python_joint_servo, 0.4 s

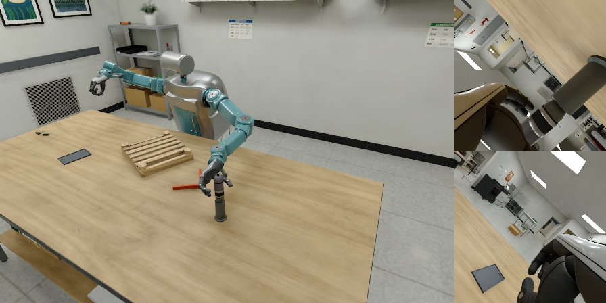R joints 122 82 -71 118 86 -58 22, 573 -320 263, 40 14 -90, 85 31 43, 1, tips 18 35 106, 19 58 107, 6 44 74. L joints 73 73 -55 68 -17 -26 9, 675 734 143, 34 94 -1, -94 34 0, 74, tips 15 -2 124, 24 -91 125, 6 -91 125. Torso joints 105. Base. Camera 1279 1298 761, -66 -57 -49, -64 76 -2
right.servo_j([2.126, 1.426, -1.232, 2.064, 1.492, -1.009, 0.393])
right.gripper.move(0.001)
right.move_thumb(0.018, 0.035, 0.106)
right.move_index(0.019, 0.058, 0.107)
right.move_middle(0.006, 0.044, 0.074)
left.servo_j([1.281, 1.271, -0.966, 1.186, -0.291, -0.449, 0.156])
left.gripper.move(0.074)
left.move_thumb(0.015, -0.002, 0.124)
left.move_index(0.024, -0.091, 0.125)
left.move_middle(0.006, -0.091, 0.125)
torso.move(0.105)
base.move(0.000, 0.000, 0.000)

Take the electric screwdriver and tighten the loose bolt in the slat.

left.servo_j([1.255, 1.300, -0.967, 1.270, -0.279, -0.509, 0.165])
left.gripper.move(0.075)
left.move_index(0.024, -0.092, 0.125)
left.move_middle(0.006, -0.092, 0.125)
